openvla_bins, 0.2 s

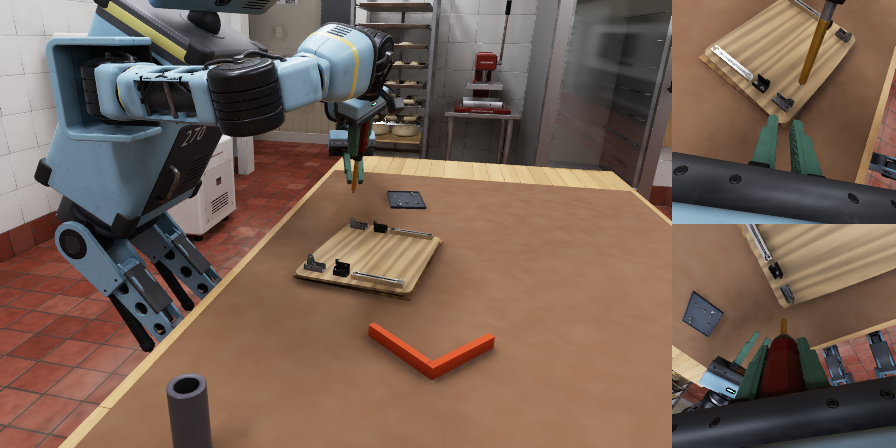R 47 -165 1057, -7 74 67, -59 51 -63, 30. L 45 -110 1196, 7 92 -39, -99 2 -12, 15. Base. Camera 426, 2 -94 -35

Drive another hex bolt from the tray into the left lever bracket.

120 145 97 115 115 118 1 137 117 142 140 120 130 35 128 128 128
